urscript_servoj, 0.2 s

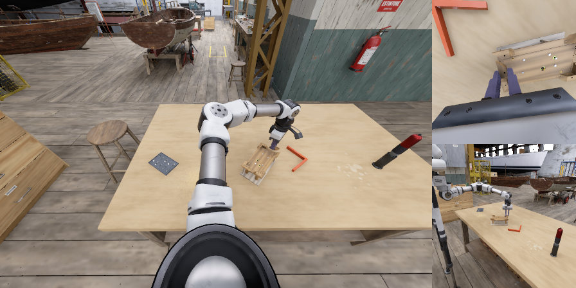R joints -6 99 105 75 77 78 64, 771 -306 119, -1 0 -100, -77 64 1, 16. Torso joints 642. Base. Head 0 46. Camera 251 -1 674, 69 0 -72, 0 -100 0
servoj([-0.1037, 1.7315, 1.8407, 1.3065, 1.3367, 1.3654, 1.1093])
rq_move(218)
set_torso([0.642])
set_base([0.000, 0.000, 0.0000])
set_head([-0.0011, 0.8041])

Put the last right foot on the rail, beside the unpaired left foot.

servoj([-0.0693, 1.7093, 1.8518, 1.2626, 1.3514, 1.3503, 1.1163])
rq_move(237)
set_base([0.000, 0.000, 0.0002])
